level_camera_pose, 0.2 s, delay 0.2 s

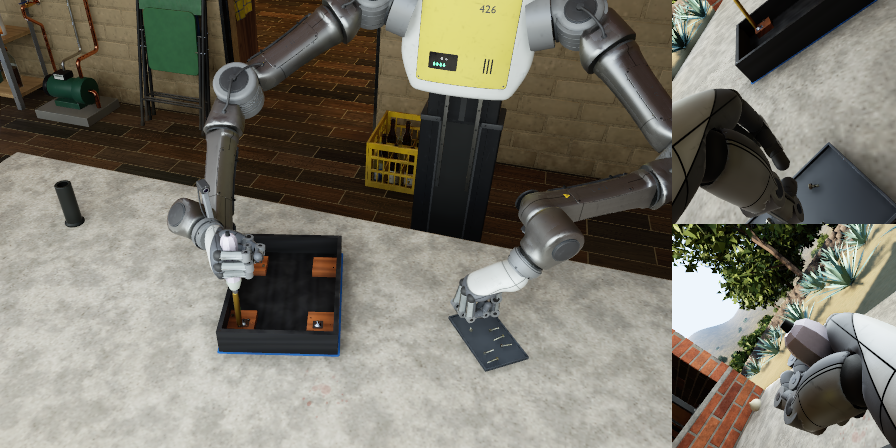R -119 650 789, 98 -4 -22, -22 -4 -98, 0, tips 23 66 114, 22 45 69, 6 44 69, -11 40 64. L 277 812 798, 0 100 0, 99 0 10, 1, tips 18 -38 123, 19 -64 124, 7 -47 80, -11 -44 71. Base. Camera 863, 0 59 81, 100 0 0
R470662447598496478478496402000t500500500i500500500m500500500r500500500 L569703449500600500599500510001t500500500i500500500m500500500r500500500 B500500500

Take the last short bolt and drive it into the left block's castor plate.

R470662447598497478478496402000t501503498i500506493m500504496r499507493 L569709449500600505600500509001r500500499
